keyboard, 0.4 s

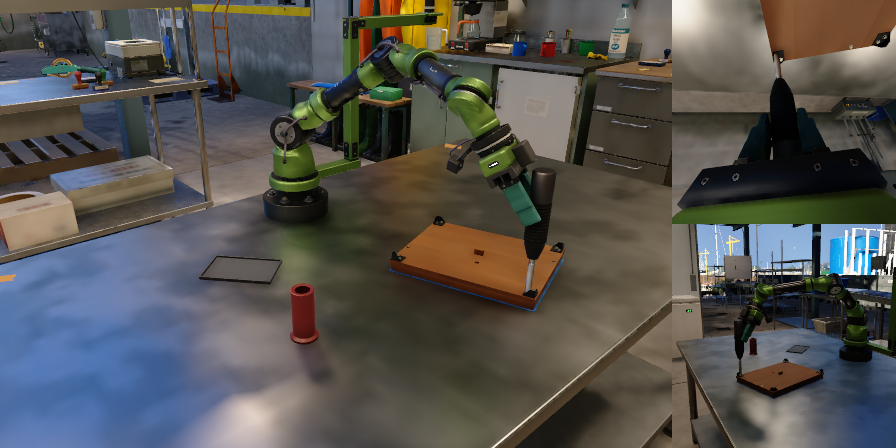R 325 350 828, 50 82 -29, 51 -1 86, 37. Camera 534, -1 40 91, 100 2 0

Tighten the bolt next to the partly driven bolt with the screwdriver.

> f1 x9
